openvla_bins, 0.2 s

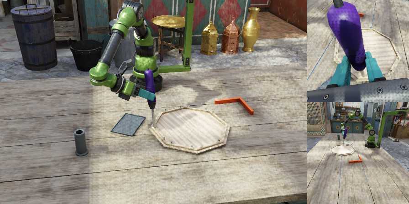R -17 -25 1265, 82 31 48, 44 21 -88, 33. Camera 1527, 1 -87 -50

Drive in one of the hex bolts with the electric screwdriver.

126 128 131 122 123 123 1
